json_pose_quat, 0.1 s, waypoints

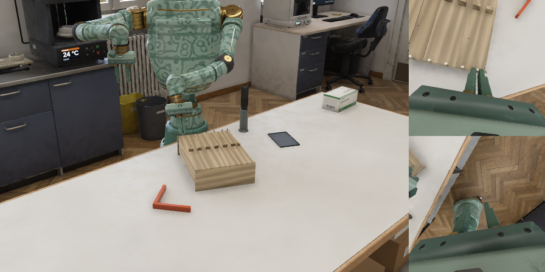R 473 -251 292, 0 0 -100, 0 -100 0, 32. L 610 7 104, 52 14 -85, 26 -96 0, 6. Base. Camera 2277 104 834, -91 0 -41, 0 100 0
{"right": {"position": [0.473, -0.251, 0.292], "rotation": [0.000, 1.000, 0.002, -0.001], "gripper": 0.032}, "left": {"position": [0.610, 0.007, 0.104], "rotation": [0.037, -0.952, -0.128, -0.276], "gripper": 0.006}, "base": [0.000, 0.000, 0.000]}

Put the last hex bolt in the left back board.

{"right": {"position": [0.472, -0.251, 0.292]}, "left": {"position": [0.609, 0.006, 0.104], "rotation": [0.037, -0.950, -0.128, -0.282], "gripper": 0.000}, "base": [0.000, 0.001, 0.000]}
